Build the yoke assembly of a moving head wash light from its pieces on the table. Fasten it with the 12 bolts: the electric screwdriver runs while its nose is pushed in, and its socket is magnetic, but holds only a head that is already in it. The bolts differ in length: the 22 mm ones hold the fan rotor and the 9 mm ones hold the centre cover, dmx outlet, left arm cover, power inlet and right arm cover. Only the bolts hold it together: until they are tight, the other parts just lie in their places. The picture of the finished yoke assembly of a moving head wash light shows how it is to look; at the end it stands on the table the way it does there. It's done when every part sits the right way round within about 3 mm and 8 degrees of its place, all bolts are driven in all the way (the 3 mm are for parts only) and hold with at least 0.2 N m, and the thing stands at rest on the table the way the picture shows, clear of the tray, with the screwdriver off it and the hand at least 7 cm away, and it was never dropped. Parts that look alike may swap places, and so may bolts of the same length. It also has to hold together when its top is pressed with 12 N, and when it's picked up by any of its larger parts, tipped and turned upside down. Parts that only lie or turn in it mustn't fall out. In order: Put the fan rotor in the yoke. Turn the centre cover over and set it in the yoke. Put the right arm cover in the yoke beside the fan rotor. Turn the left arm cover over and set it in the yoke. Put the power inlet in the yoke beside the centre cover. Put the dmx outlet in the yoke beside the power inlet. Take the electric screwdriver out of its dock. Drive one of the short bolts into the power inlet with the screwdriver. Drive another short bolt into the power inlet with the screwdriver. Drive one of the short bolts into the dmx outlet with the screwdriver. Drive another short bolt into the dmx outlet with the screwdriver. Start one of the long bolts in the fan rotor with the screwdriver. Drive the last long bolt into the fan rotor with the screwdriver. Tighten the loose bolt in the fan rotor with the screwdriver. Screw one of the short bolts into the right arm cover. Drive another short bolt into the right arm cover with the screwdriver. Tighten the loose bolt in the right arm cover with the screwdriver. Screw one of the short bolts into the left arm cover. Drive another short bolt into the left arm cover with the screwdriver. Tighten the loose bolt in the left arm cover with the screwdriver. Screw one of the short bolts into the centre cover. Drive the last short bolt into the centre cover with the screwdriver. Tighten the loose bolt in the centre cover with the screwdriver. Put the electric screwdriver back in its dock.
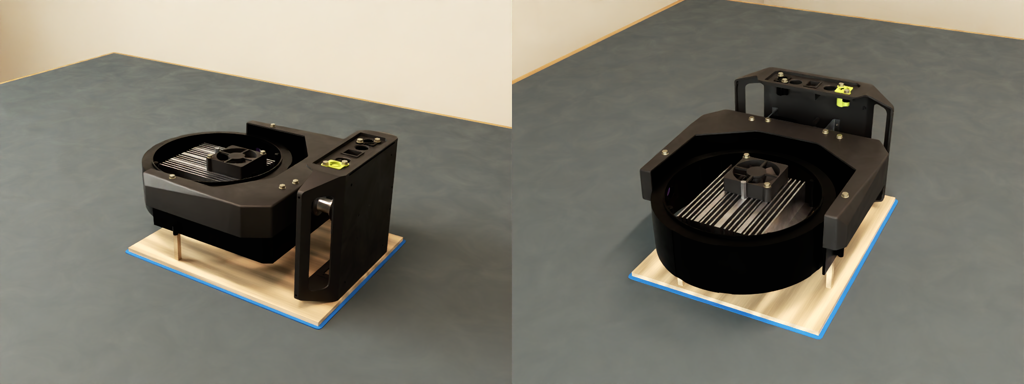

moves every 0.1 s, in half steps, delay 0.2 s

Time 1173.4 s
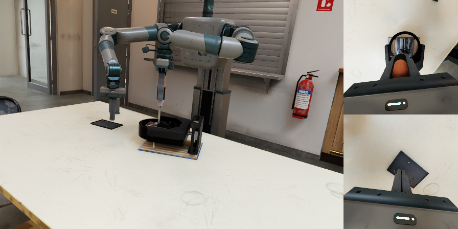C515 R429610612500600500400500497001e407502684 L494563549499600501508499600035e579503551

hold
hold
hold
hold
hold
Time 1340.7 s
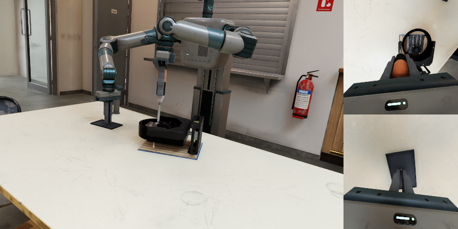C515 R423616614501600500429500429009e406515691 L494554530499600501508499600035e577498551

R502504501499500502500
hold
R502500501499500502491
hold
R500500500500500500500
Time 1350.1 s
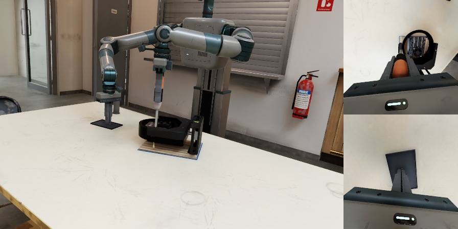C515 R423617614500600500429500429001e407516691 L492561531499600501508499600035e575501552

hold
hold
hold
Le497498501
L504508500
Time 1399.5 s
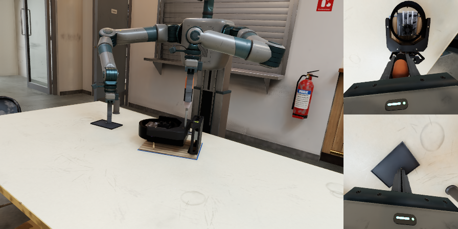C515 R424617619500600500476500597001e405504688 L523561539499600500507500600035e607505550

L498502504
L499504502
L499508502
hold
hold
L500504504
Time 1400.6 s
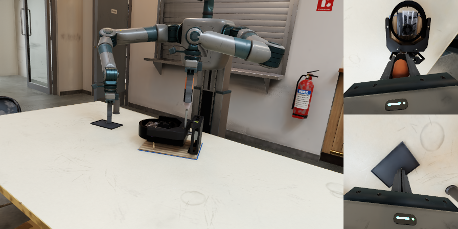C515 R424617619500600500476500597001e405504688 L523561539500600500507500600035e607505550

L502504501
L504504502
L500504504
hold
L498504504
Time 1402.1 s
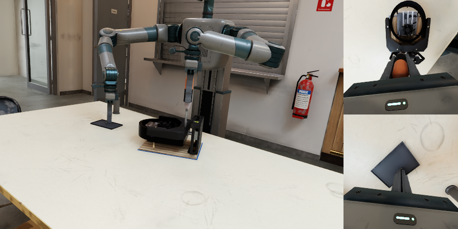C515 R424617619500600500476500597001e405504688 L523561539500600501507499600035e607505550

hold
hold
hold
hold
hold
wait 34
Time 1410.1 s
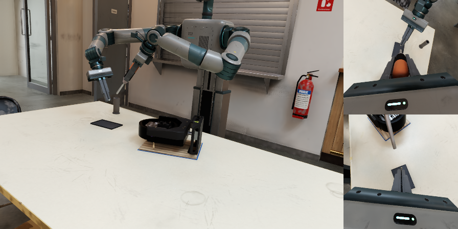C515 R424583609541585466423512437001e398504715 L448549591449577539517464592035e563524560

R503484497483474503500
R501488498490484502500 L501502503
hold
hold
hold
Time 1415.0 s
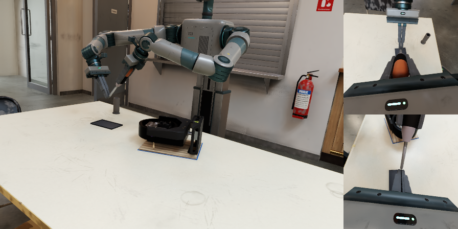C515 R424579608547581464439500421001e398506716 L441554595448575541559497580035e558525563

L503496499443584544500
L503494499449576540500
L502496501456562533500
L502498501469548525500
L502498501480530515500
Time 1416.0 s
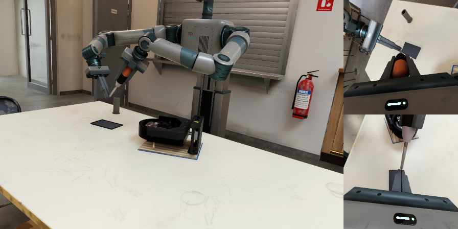C515 R424579608547581464439500421001e398506716 L441555594449576541585551511035e558523562

hold
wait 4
R504498500500498500514
R504498500500500500508
hold
hold
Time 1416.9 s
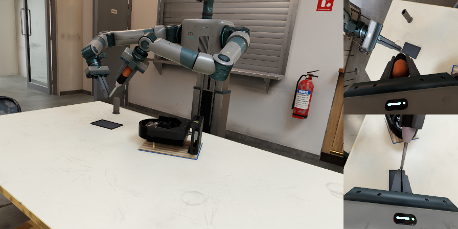C515 R424579608547580464440500420007e398506715 L441555594449576541585551511035e558524562

R501496503
R498490504
R498488505
R496486505
R498490505
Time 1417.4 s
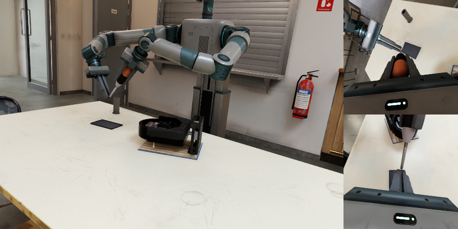C515 R424578608547580464439500421007e398506716 L441555594449576541585551511035e558523562

hold
hold
hold
R503496499
hold
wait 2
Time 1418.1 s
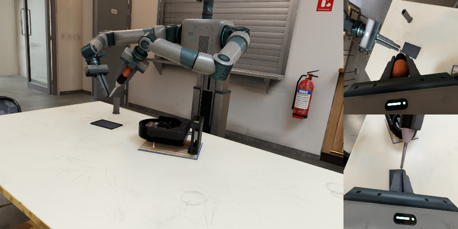C515 R423577609547580464439500421007e398505716 L441555594449576541585551511035e558523562

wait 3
R503496503499498502500 L504494500
R501494512502496505500 L511486496
R499486526504494511500 L519476491501498498500
R497474549510490518500 L539470482501490492500
R495460570513486525500 L560470475506480483500
R492448591518480532500 L586476466506468472500
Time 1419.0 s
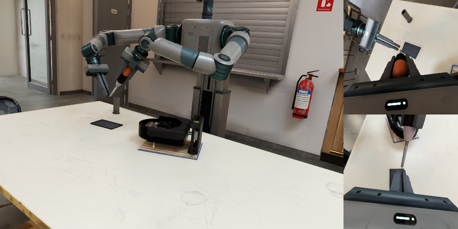C515 R422576611545582466441499419007e397502718 L442553593450576541586550512035e560522561

R490438603522476539500 L604482459509458465500
R488436613523474541500 L619490455507450459500
R485438616522474543500 L625496452507446459500
R485442614523476541500e500442538 L630498447506444459500
R488448604521478536500 L633500444505442460500
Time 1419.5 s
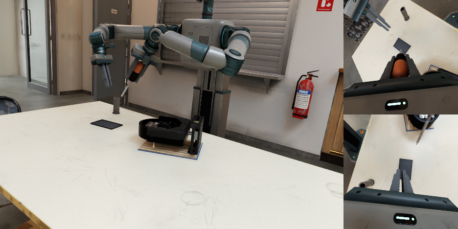C515 R420565630526595483454496411007e396490728 L461550586458585532588530538035e573515555

R489456587519482531500 L633498444503442460500
R490462570515486525500 L633496444502440461500
R493472549511488518500 L635498445500440462500
R496480533509492513500 L636500443496438465500
R498490519 L638502444495438467500
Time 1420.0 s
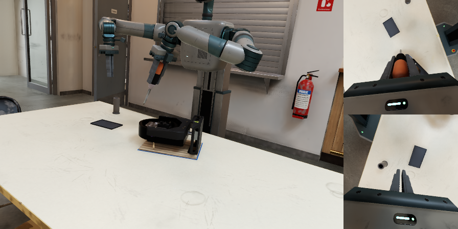C515 R417556650504600497468498405007e396482735 L488550574472594519569505572035e589509550

L636502448494438469500
L628506451494442471500
L617508456492446474500
L597510461492454479500
L576508469492462483500
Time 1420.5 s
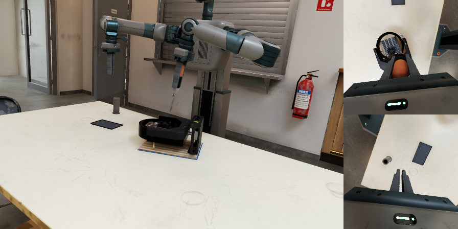C515 R416554653500600500470500405007e396481735 L515551563489599507531497595035e606504549

L555506475494472489500
L538504484495482491500
L521502492
hold
L504496502
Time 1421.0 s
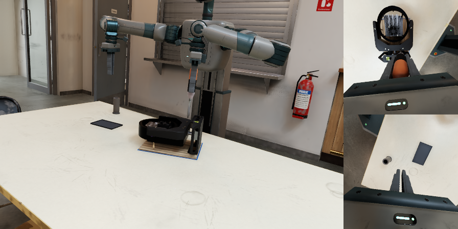C515 R416554653500600500470500405007e396481735 L529553556498600501508499600035e613503550

hold
hold
hold
hold
hold
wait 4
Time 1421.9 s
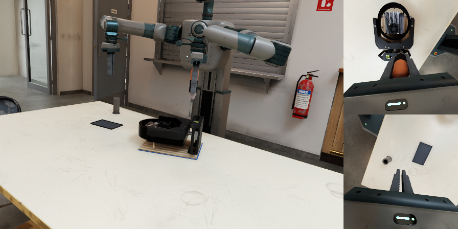C515 R416554653500600500470500405007e396481735 L529554556499600501508500600035e613503550

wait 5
L499502502
L497510501
L493518501
L491518500
L493514501
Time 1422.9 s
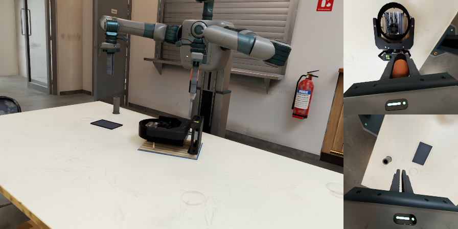C515 R416554653500600500470500405007e396481735 L529555556499600501508500600035e613504550

hold
L499500502
L501496503
hold
hold
hold
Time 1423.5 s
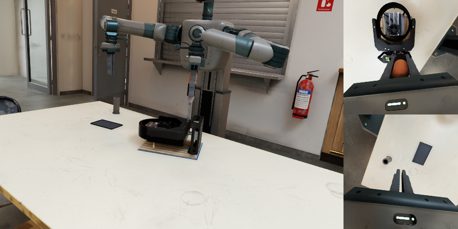C515 R416554653500600500470500405007e396481735 L527558556499600501508500600035e612505550

L501498503
L501502503
L501504503
L503504503
L503504503
L501504503
L501504503
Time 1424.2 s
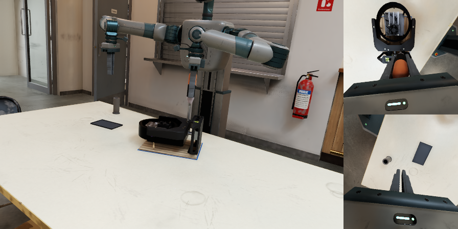C515 R416554653500600500470500405007e396481735 L527559556499600501508500600035e612506550

L501496503
hold
hold
hold
hold
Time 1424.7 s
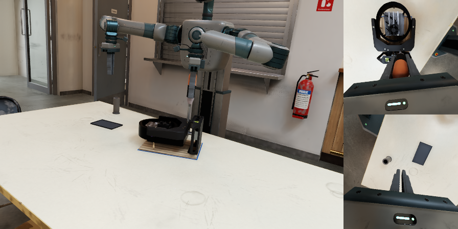C515 R416554653500600500470500405007e396481735 L527559556499600500508500600035e612506550

L502496501
hold
hold
hold
L501498503
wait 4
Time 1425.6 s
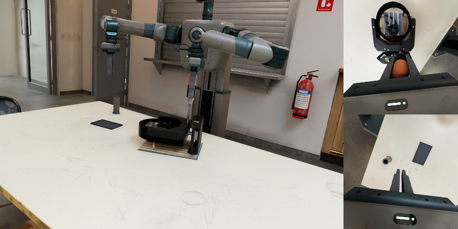C515 R416554653500600500470500405007e396481735 L527559556499600500508500600035e612506550

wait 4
L502498501
L502500501
L502502501
L502502501
L501502503
L503502503
L501496503
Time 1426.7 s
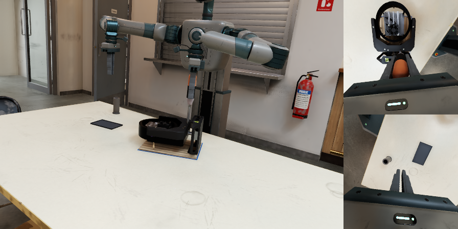C515 R416554653500600500470500405007e396481735 L527560556499600501508500600035e612507550

hold
L502496501
hold
hold
hold
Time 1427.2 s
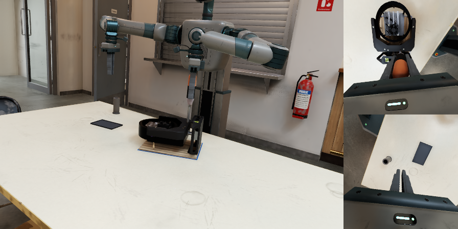C515 R416554653500600500470500405007e396481735 L527560556499600501508500600035e612507550

hold
L502500501
L502506501
L502510501
L502512501
L501508503
hold
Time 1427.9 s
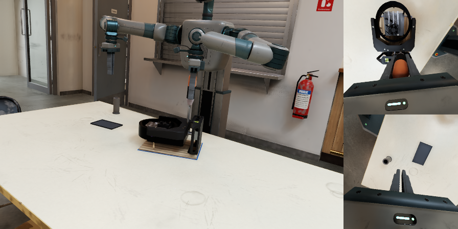C515 R416554653500600500470500405007e396481735 L527561556499600501508500600035e612507551

hold
L503506503
hold
L502508501
L504506502
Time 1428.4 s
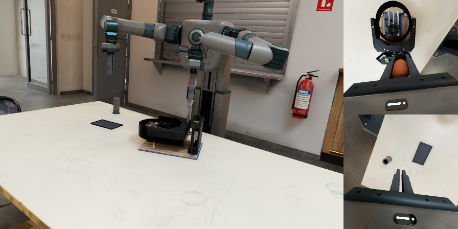C515 R416554653500600500470500405007e396481735 L527562556499600500508500600035e612507551

L504508502
hold
hold
hold
L503508503
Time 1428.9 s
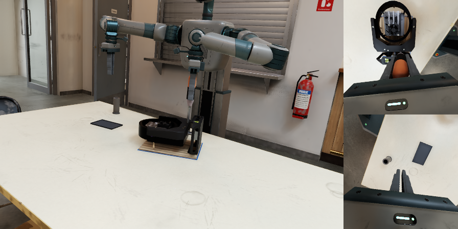C515 R416554653500600500470500405007e396481735 L527562556499600500508500600035e612508551

hold
hold
hold
hold
L503508503
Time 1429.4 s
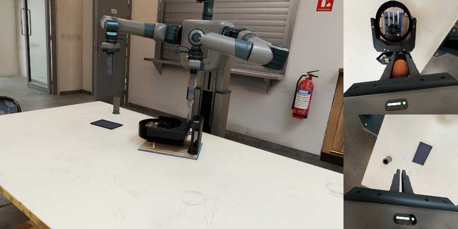C515 R416554653500600500470500405007e396481735 L527562556499600500508500600035e612508551

hold
hold
L502508501
hold
hold
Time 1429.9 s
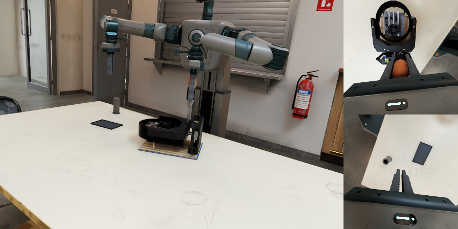C515 R416554653500600500470500405007e396481735 L527562556499600500508500600035e612508551

L503508503
hold
hold
Le492546507
hold
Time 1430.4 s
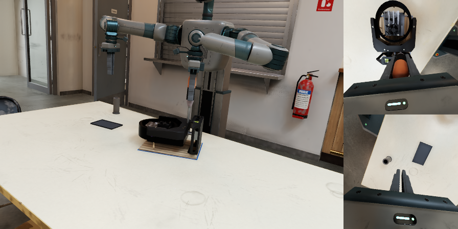C515 R416554653500600500470500405007e396481735 L527562556499600500508500600035e612508551

hold
L505508502
hold
L505508504
hold
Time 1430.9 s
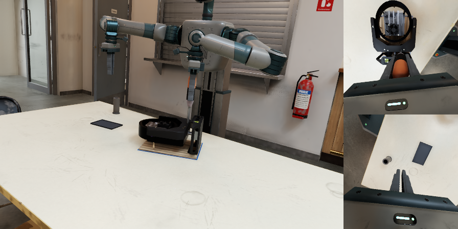C515 R416554653500600500470500405007e396481735 L527563556498600500507500600035e611513551

L503508503
hold
hold
hold
hold
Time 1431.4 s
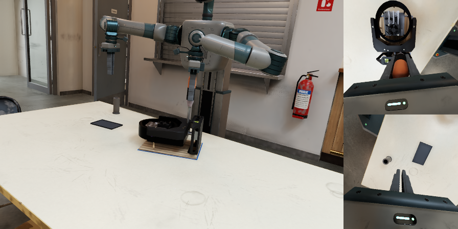C515 R416554653500600500470500405007e396481735 L527563556498600500508500600035e611513551

hold
hold
L503504503
L503496503
L505486504e499484497
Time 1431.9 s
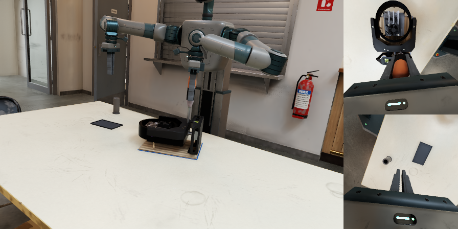C515 R416554653500600500470500405007e396481735 L527563556498600500508500600035e611513551

L505476504e500472496
L504462502e499456493
L502440496e494440489
L497436483
L494446471
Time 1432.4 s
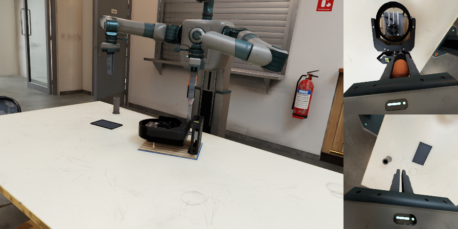C515 R416554652500600500470500405007e396481735 L528557556499600501508499600035e611507550

L490466454
L492484441
L494500436
L497510439
L497516453
